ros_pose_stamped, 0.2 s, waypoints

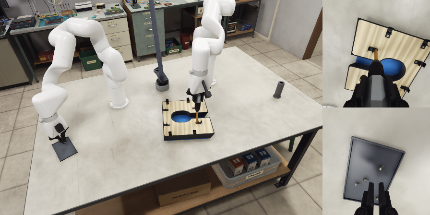R 330 -682 66, 4 3 -100, -58 82 0, 7. L 465 48 224, -1 0 -100, 0 -100 0, 29. Camera 1276 -384 923, -74 21 -64, 32 95 -6
right_pose: {position: {x: 0.3300, y: -0.6818, z: 0.0664}, orientation: {x: -0.302, y: 0.953, z: 0.009, w: 0.024}}
right_gripper: {position: 0.0073}
left_pose: {position: {x: 0.4654, y: 0.0477, z: 0.2244}, orientation: {x: -1.000, y: 0.000, z: 0.005, w: 0.001}}
left_gripper: {position: 0.0286}

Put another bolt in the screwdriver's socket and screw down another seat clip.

right_pose: {position: {x: 0.3358, y: -0.6828, z: 0.0753}, orientation: {x: -0.471, y: 0.882, z: 0.013, w: 0.023}}
right_gripper: {position: 0.0067}
left_pose: {position: {x: 0.4648, y: 0.0486, z: 0.2198}, orientation: {x: -1.000, y: -0.001, z: 0.006, w: 0.001}}
left_gripper: {position: 0.0009}
